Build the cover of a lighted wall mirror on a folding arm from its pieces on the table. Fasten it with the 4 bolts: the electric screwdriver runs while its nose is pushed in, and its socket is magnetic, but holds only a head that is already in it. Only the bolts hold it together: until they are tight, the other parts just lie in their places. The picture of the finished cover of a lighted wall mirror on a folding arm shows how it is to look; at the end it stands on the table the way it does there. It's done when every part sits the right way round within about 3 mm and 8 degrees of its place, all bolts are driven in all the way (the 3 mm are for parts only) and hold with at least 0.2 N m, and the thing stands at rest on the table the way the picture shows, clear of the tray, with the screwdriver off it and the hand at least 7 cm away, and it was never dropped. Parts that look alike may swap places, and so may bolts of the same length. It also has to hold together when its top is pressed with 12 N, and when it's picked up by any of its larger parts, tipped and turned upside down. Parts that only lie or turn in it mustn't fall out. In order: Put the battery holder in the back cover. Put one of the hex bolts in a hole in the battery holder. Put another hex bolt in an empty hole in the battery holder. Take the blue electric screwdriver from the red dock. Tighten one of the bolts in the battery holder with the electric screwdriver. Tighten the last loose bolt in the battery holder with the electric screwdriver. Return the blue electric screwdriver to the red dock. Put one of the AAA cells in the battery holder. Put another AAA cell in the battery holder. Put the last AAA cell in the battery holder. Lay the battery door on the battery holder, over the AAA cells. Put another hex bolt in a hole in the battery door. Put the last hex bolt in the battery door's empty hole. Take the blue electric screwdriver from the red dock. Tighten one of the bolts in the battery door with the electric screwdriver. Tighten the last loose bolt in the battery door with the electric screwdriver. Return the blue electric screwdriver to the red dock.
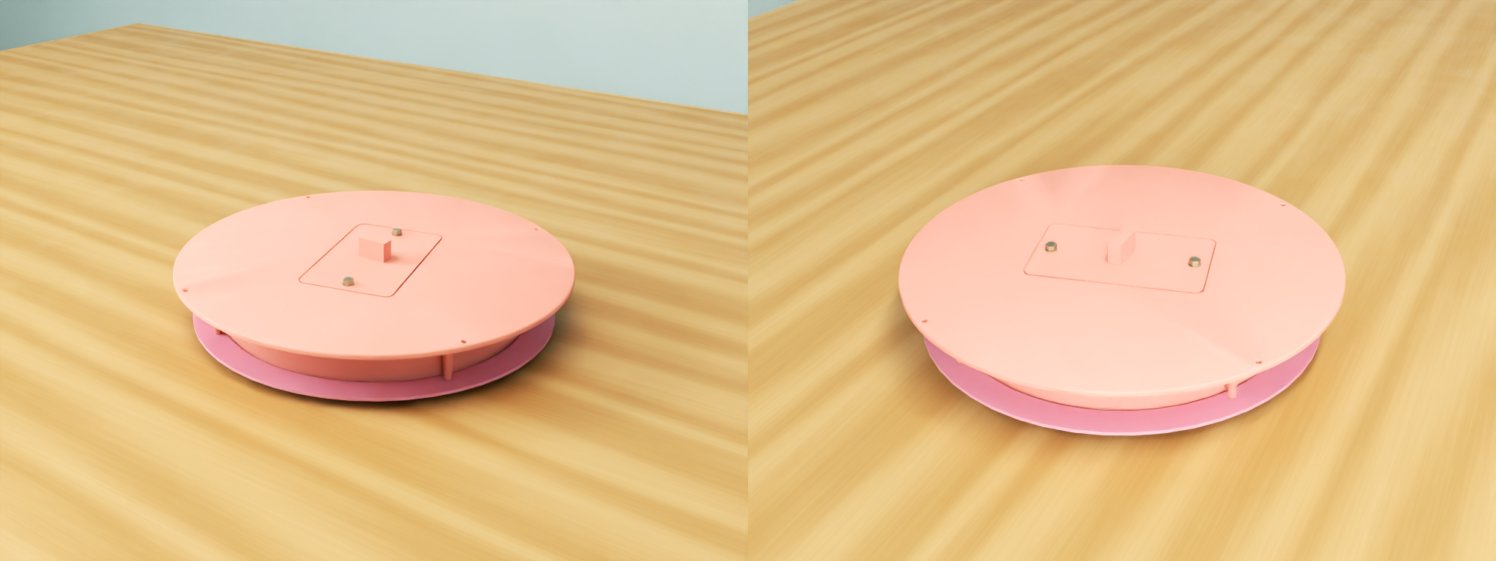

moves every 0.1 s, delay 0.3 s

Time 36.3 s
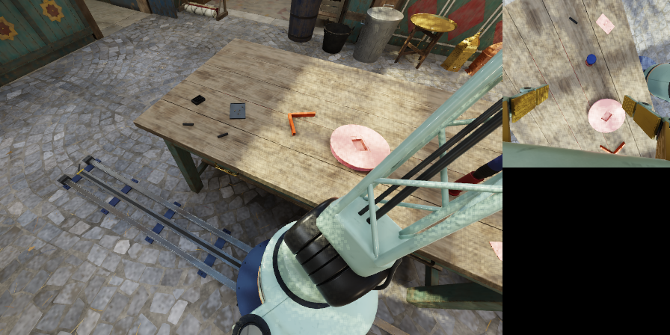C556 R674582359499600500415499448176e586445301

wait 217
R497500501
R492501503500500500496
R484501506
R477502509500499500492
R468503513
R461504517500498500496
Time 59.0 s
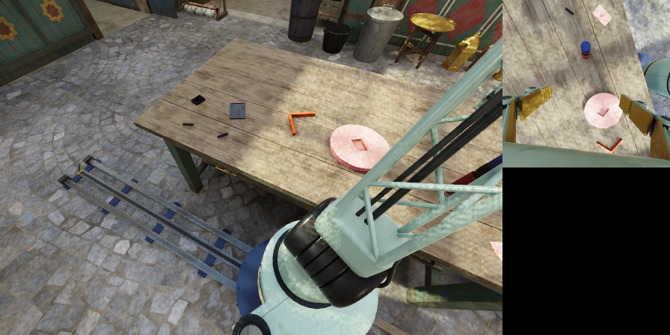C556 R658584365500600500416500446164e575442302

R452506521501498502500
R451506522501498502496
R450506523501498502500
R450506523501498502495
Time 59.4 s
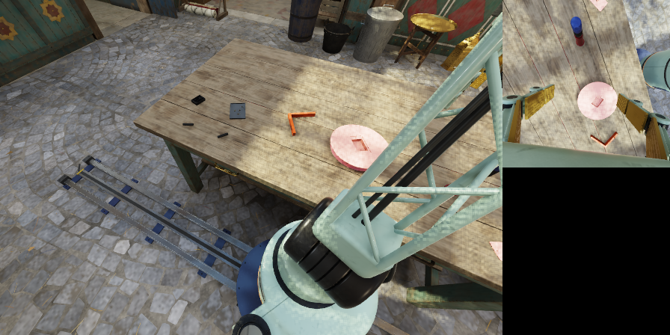C556 R639586373500600499417500444155e567440302

R451507522
R452508522502498503496
R453509521
R453510521501498503496
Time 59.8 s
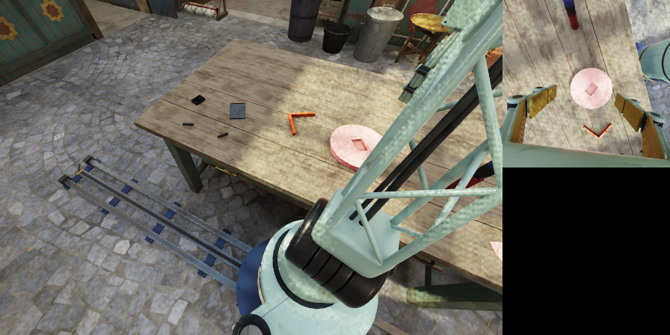C556 R616589384501600499419501442146e559439304

R455511521501498502500
R456512521501498502495
R455511520
R453512521501498503496
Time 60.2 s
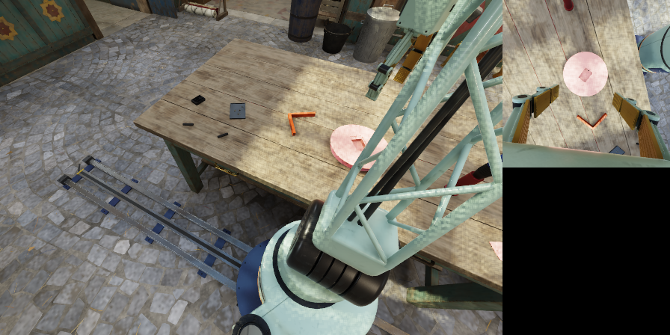C556 R599593391501600499420500440137e554439307

R452512520
R453512520501498503495
R453512521
R453512522502498503496
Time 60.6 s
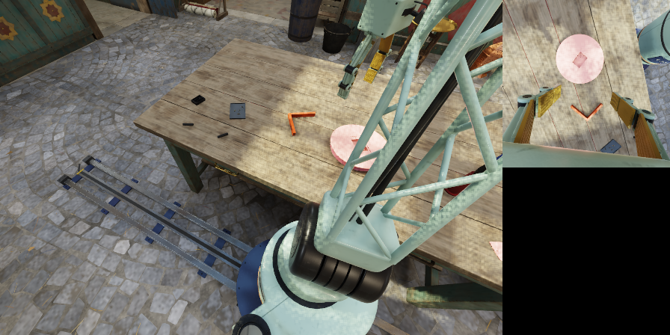C556 R580598399501600499421500438128e549440313

R454513521
R455513521501498502495
R455513521501498502500
R453514521501498503496
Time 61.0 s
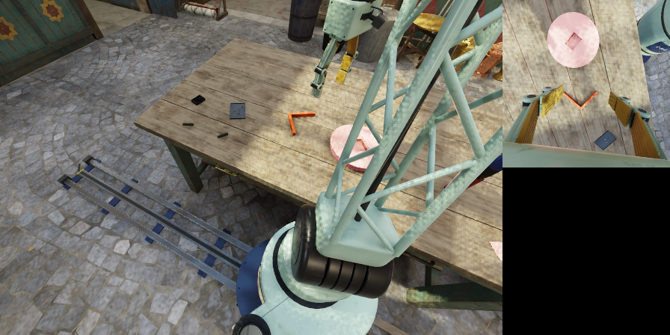C556 R558603409501600499423501436119e544442321

R453515520
R453515521501498502495
R453515521501498502500
R454516521501498502496
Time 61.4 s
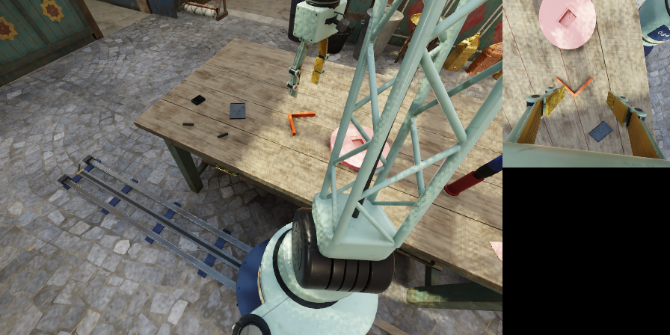C556 R539609417501600499425500434110e537446330

R455517521
R454516520501499503495
R454515521501498503500
R454515521501498502497
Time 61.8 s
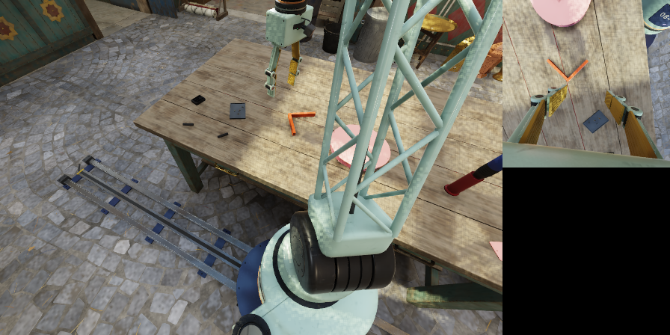C556 R522615424502600499426501433101e528451341

R454516521501498502500
R454517520501498502497
R455517521
R455517522502498502500
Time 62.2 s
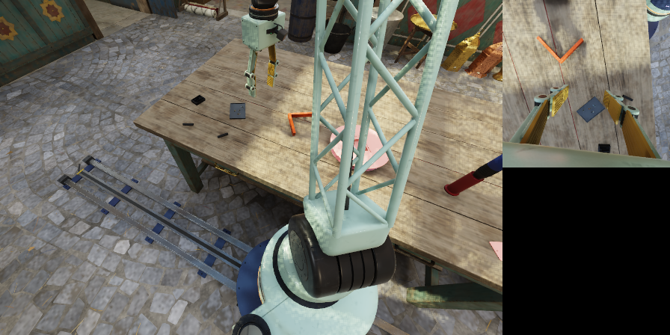C556 R501622433501600499428500431093e518457351

R455518523
R455520521501498502500
R455520521501498502500
R455520520501498502503
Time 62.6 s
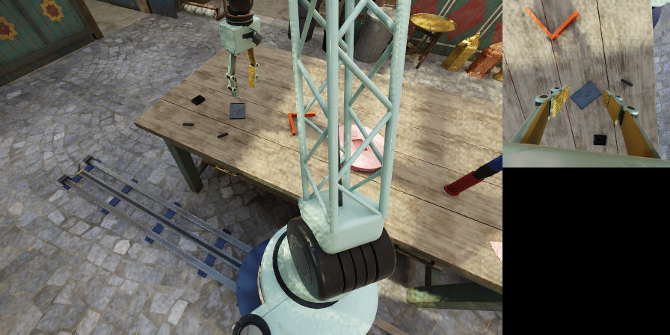C556 R482629442501600499430500429090e507465360

R455520520502498502503
R456521520502499502503
R455520520502498502503
R455520521501498502503
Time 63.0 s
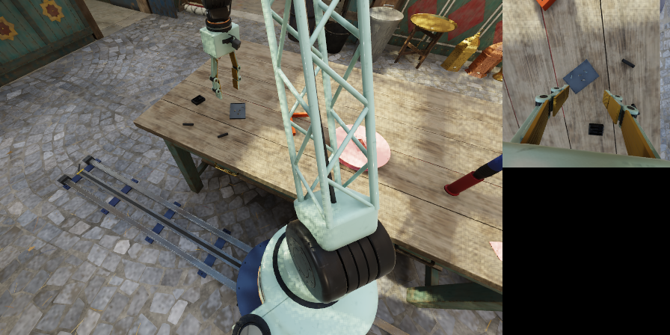C556 R466636448501600499431500427090e496474369

R456520520501498502503
R458521520501499502495
R463518517502499501500
R470516516502499501500
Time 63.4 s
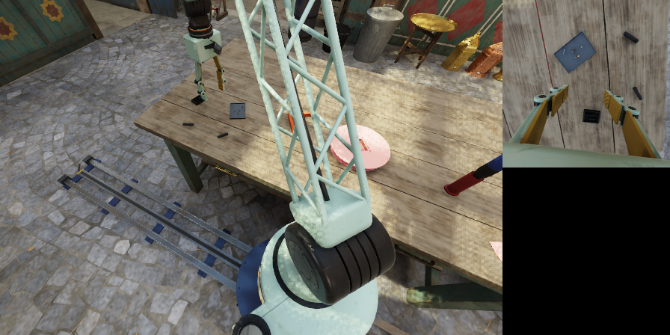C556 R447644456501600499433500426093e484486377

R478511512
R486507508501499502500
R493503504
hold
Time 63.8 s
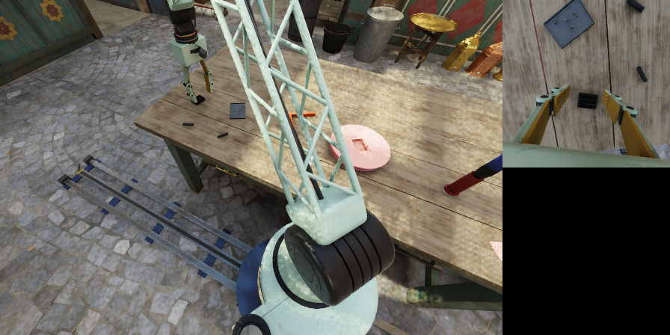C556 R433651462501600499434500425088e475496382

R500501501
hold
hold
hold
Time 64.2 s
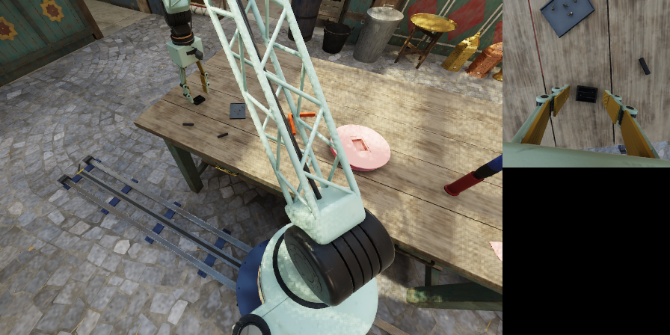C556 R430652464500600500435500424088e475497382

hold
hold
hold
hold
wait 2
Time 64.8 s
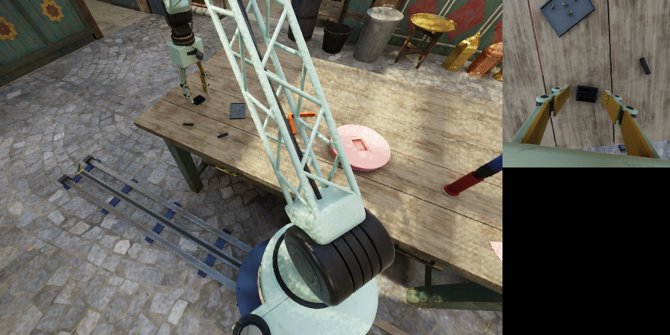C556 R430653464500600500435500424088e475497382

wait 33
R499500500500500500494
R497502501
R496504502500500500483
R495507502
R496507502
R497507501
R499506500501500500488
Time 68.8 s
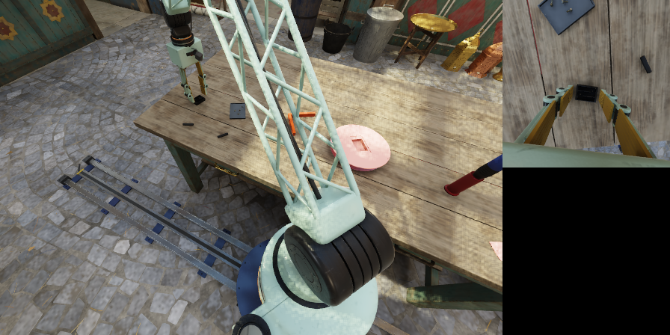C556 R428654465500600500435500424071e474498383

hold
R500502500
hold
hold
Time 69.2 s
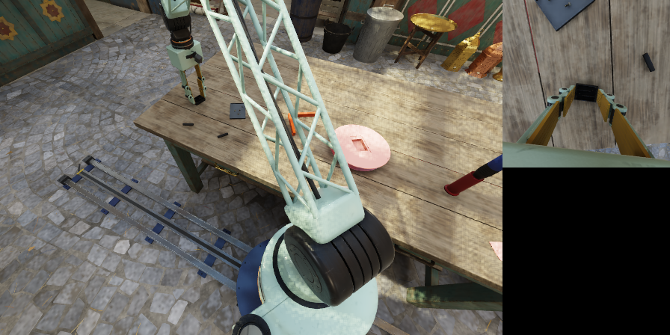C556 R428656465500600501435500424059e473499384

R500501500500500501490
hold
hold
hold
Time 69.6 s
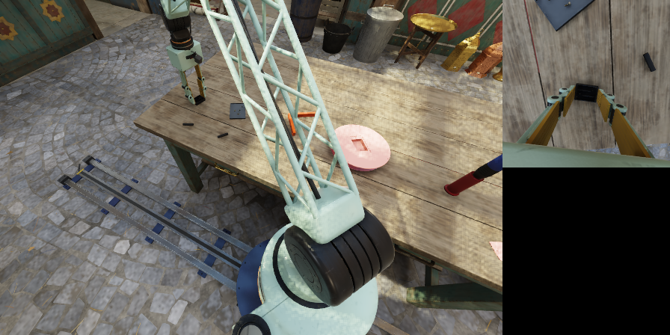C556 R428656465499600501434500424058e473499383

R500503500499500500500
R500500500500500500500
hold
R500500500
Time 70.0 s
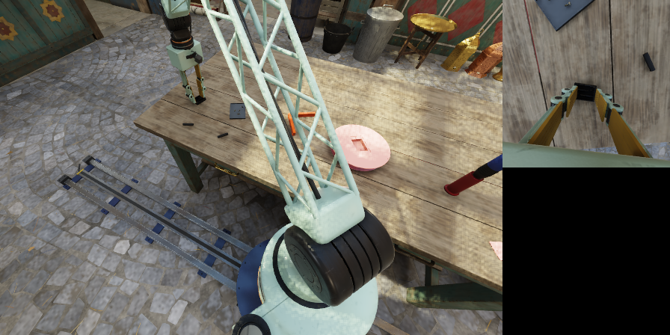C556 R428656465500600501434500425049e473499383

R501501501500500500503
hold
R500500500500500500496
hold
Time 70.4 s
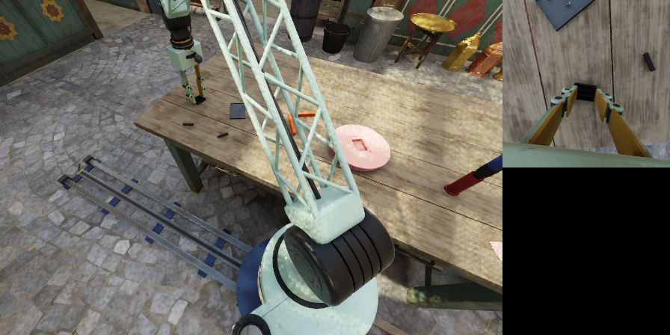C556 R428656465499600502434501425052e473499383

R500501500499500500500
R500503501
R500503501499500500500
hold
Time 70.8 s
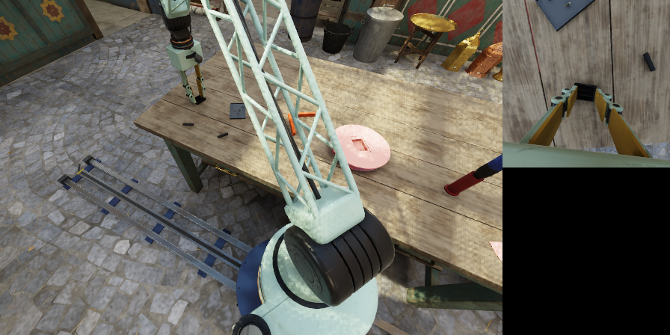C556 R428656465499600501434501425048e473499383

hold
hold
hold
hold
hold
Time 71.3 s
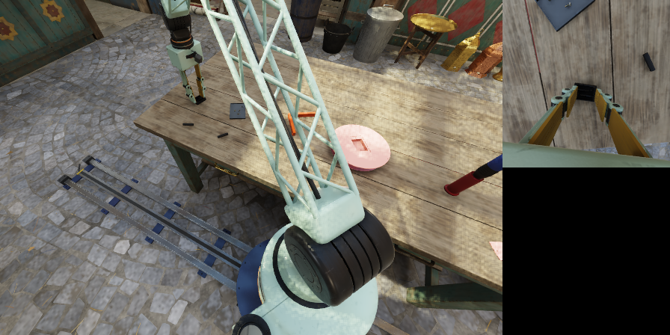C556 R428656465500600501434500425048e473499384

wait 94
R500501501
R500499501499500500511
R500496501
R500494500500500501528
R500494500
R500496500500500500515
R499497500
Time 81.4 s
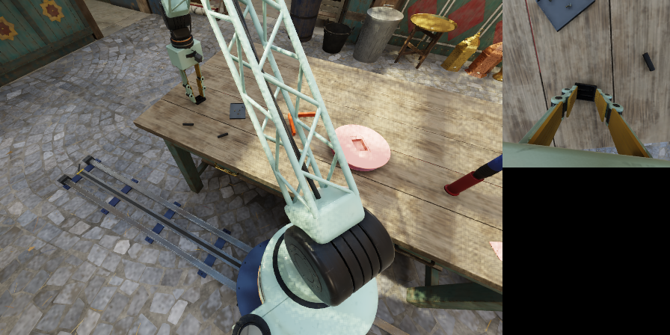C556 R428654465499600500434500425069e474499383

R500497500
hold
R500500500
hold
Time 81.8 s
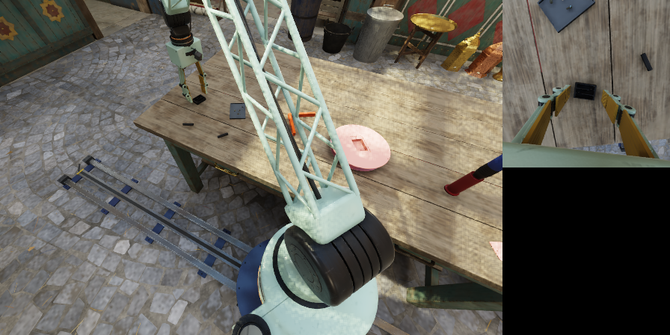C556 R428653465499600500434500425084e474498383

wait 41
R500500500500500500497
hold
R501502501500500500491
R501504502
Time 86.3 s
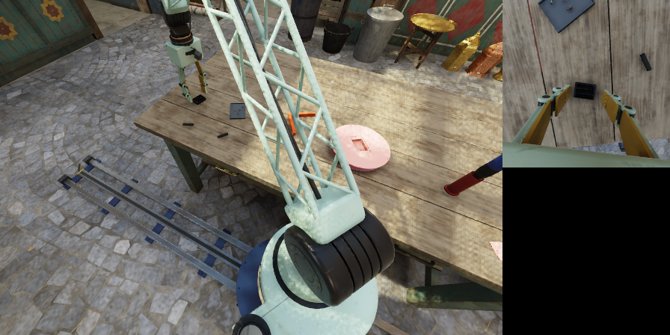C556 R428653465499600500434500425080e474498383

R501506502500501500500
R501506502500501500497
R501506501500501500496
R501506501
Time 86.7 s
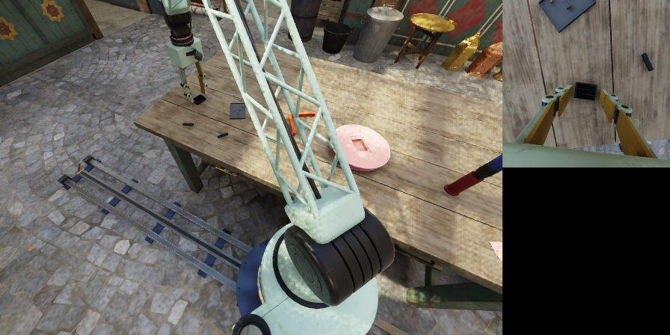C556 R428655466499600500434500425071e474499384

R501505500
R500504500
R500502499
hold
